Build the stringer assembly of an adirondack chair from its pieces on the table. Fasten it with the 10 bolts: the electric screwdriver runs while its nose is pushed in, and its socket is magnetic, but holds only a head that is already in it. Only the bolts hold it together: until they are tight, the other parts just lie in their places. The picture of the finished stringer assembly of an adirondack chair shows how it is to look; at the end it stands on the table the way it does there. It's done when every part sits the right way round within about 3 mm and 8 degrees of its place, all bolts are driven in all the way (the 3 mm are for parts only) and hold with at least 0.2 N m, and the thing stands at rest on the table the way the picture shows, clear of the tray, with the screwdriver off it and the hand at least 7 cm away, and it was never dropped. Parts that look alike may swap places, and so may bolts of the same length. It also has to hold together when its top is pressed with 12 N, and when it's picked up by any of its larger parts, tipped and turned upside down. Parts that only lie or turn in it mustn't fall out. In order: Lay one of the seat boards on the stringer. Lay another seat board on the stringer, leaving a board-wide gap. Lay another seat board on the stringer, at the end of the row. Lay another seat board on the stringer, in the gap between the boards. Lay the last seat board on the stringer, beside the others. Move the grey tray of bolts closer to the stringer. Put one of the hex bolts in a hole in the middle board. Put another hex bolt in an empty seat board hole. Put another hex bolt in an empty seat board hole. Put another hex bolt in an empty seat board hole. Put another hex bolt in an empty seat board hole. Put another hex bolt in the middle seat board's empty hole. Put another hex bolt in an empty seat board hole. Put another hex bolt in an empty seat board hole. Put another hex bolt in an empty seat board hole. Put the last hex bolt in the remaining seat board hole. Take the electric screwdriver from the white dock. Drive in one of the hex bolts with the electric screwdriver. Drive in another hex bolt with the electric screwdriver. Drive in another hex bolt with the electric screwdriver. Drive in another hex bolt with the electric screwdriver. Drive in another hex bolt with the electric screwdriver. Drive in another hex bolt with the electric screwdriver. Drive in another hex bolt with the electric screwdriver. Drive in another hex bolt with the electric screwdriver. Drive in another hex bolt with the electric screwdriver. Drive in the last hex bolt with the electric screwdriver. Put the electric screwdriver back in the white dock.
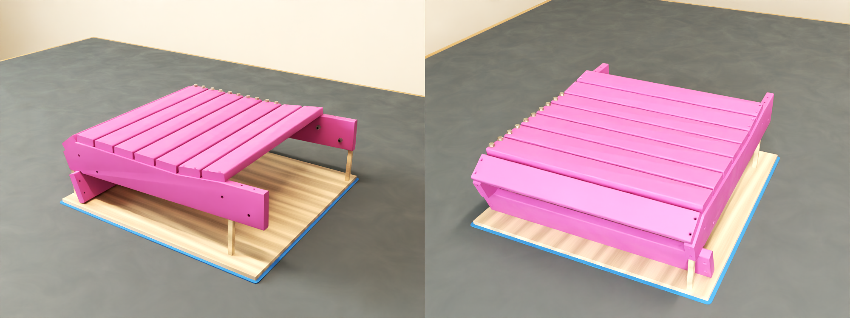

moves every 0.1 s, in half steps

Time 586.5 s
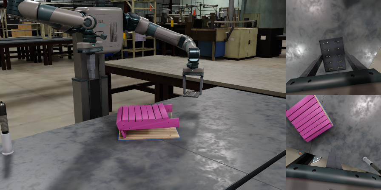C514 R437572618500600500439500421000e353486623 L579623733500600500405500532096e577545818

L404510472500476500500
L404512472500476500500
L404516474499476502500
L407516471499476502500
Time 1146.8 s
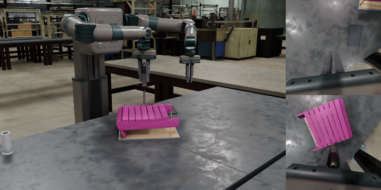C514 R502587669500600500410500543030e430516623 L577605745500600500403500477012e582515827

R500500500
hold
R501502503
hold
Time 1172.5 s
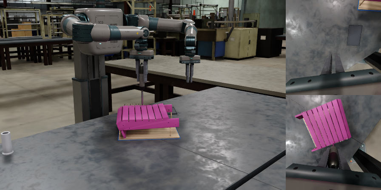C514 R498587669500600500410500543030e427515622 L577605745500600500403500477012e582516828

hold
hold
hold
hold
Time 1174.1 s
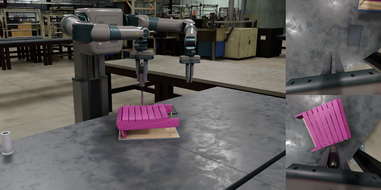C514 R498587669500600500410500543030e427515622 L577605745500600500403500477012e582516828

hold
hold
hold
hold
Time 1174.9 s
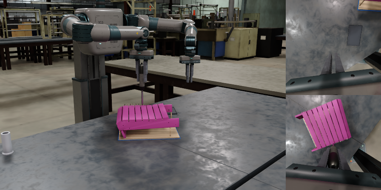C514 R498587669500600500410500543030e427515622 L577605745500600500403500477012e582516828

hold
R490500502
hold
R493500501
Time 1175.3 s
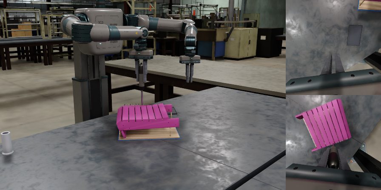C514 R498587669501600500410501543030e427515622 L577605745500600500403500477012e582516828

hold
hold
hold
hold
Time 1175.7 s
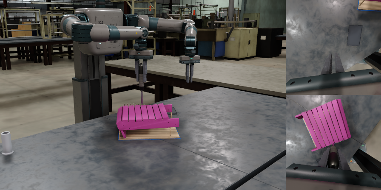C514 R498587669501600500410501543030e427515622 L577605745500600500403500477012e582516828

hold
hold
hold
hold
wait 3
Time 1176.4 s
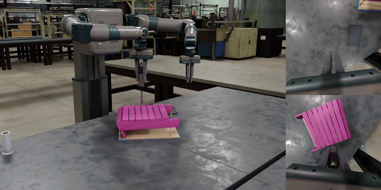C514 R498587669501600500410501543030e427515622 L577605745500600500403500477012e582516828

hold
hold
hold
hold
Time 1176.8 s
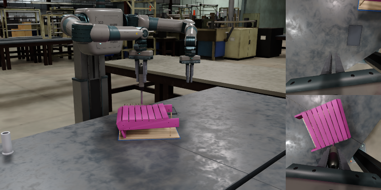C514 R498588669500600500410500543030e427516622 L577605745500600500403500477012e582516828

hold
hold
hold
hold
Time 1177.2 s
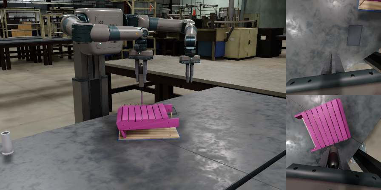C514 R498588669500600500410500543030e427516622 L577605745500600500403500477012e582516828

hold
hold
hold
hold
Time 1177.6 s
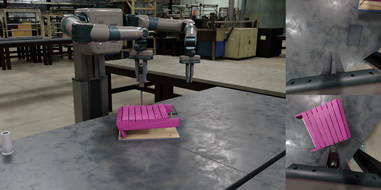C514 R498588669500600500410500543030e427516622 L577605745500600500403500477012e582516828

hold
hold
hold
hold
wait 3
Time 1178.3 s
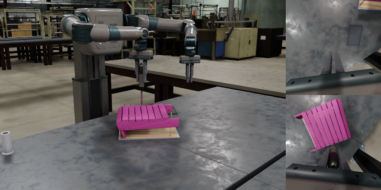C514 R498588669500600500410500543030e427516622 L577605745500600500403500477012e582516828

hold
hold
hold
hold
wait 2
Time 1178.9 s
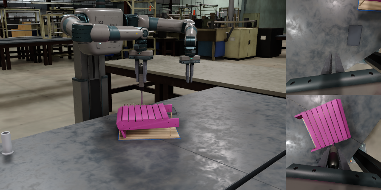C514 R498588669500600500410500543030e427516622 L577605745500600500403500477012e582516828

hold
hold
hold
hold
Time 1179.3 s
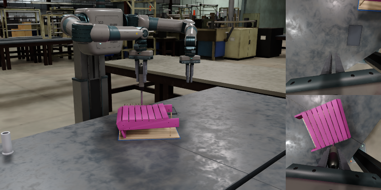C514 R498588669500600500410500543030e427516622 L577605745500600500403500477012e582516828

hold
hold
hold
hold
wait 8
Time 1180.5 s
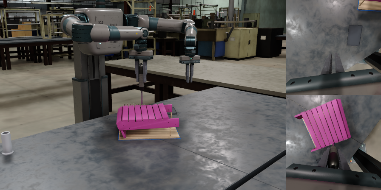C514 R498588669500600500410500543030e427516622 L577605745500600500403500477012e582516828

hold
hold
hold
hold
hold
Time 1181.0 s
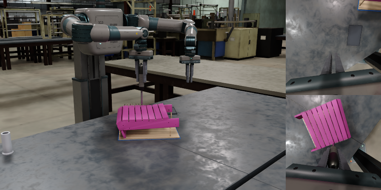C514 R498588669500600500410500543030e427516622 L577605745500600500403500477012e582516828

hold
hold
hold
hold
R497494501
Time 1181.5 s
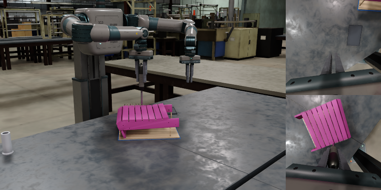C514 R498588669500600500410500543030e427516622 L577605745500600500403500477012e582516828

R498492499
R498494499
hold
R498498499
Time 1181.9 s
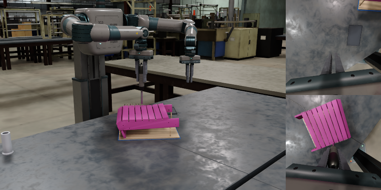C514 R498587669500600500410500543030e427515622 L577605745500600500403500477012e582516828

hold
R497500501
hold
R496500503
hold
R496498500
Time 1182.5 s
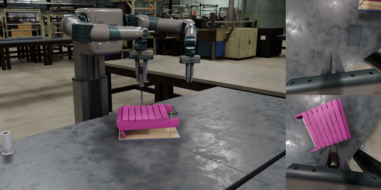C514 R498587669500600500410500543030e427516622 L577605745500600500403500477012e582516828

hold
R496498498
R496500500
R497502501
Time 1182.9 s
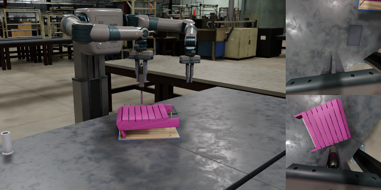C514 R498588669500600500410500543030e427516622 L577605745500600500403500477012e582516828

R497506501
R497508501
hold
hold
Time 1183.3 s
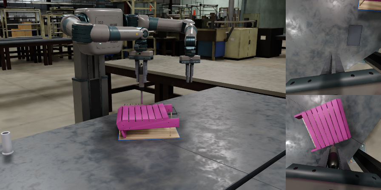C514 R498588669500600500410500543030e427516622 L577605745500600500403500477012e582516828

hold
R497506501
hold
hold
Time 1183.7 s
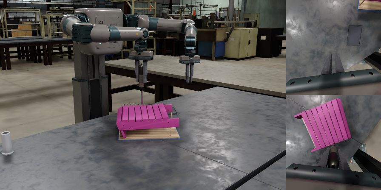C514 R498588669500600500410500543030e427516622 L577605745500600500403500477012e582516828

hold
R496506498
hold
hold
